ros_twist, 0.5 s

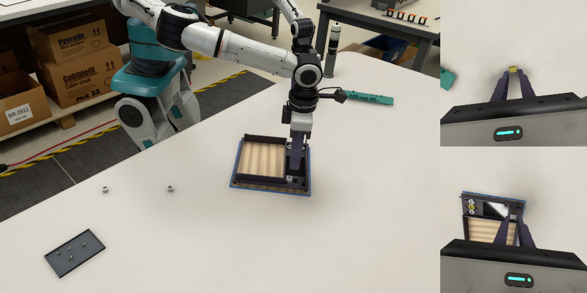R 573 -414 88, 0 0 -100, 12 -99 0, 23. L 537 21 15, 10 -13 -99, -78 -63 1, 27. Base. Camera 617 -1194 718, -24 76 -61, 96 29 -1

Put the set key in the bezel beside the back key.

right_twist: {linear: {x: 0.000, y: 0.000, z: 0.007}, angular: {x: 0.00, y: 0.00, z: 0.00}}
right_gripper: {position: 0.023}
left_twist: {linear: {x: 0.000, y: 0.000, z: 0.000}, angular: {x: 0.00, y: 0.00, z: 0.00}}
left_gripper: {position: 0.008}
cmd_vel: {linear: {x: 0.000, y: 0.000}, angular: {z: 0.000}}
